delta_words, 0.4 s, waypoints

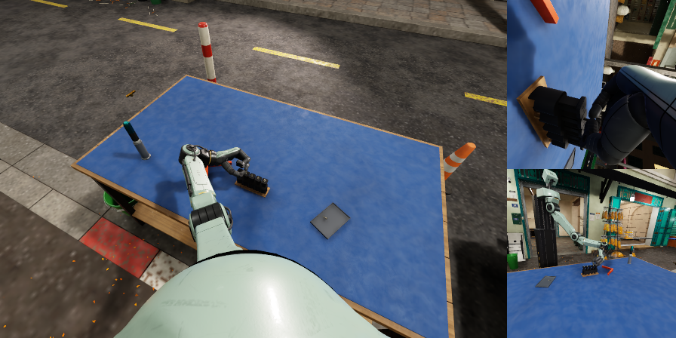R -28 769 572, 75 55 -38, 45 0 89, 0, tips 23 45 129, 25 67 130, 8 52 87, -13 49 77. Base. Camera 866, 0 79 61, 100 0 0

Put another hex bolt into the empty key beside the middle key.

R down 2t500500500i500500500m500500500r500500500 B500500500
